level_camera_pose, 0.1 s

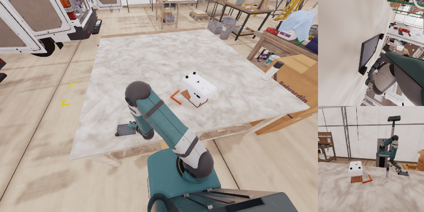R -201 764 413, -12 48 87, -98 7 -18, 0, tips 18 41 105, 19 54 107, 7 45 63. Base. Camera 800, 0 80 59, 100 0 0
R450691353488548587402507482000t500500500i500500500m500500500 B500500500

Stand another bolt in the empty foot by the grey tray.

R449691353484538591403509479000t500502499i500497498
